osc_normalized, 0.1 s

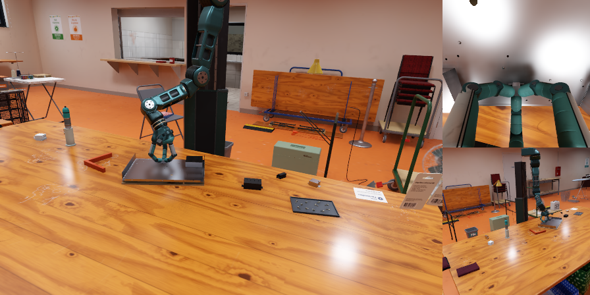R 248 -221 19, 0 0 -100, -60 -80 0, 6, tips 0 -12 137, 11 6 137, -8 5 136. Base. Camera 1385 -189 494, -92 18 -34, 17 98 5

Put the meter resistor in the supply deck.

[0.002, -0.002, -0.008, 0.000, 0.000, 0.000, 1.00, 0.000, 0.000, 0.000, 0.000, 0.000, 0.000, 0.000, 0.000, 0.000, 0.000, 0.000, 0.000]
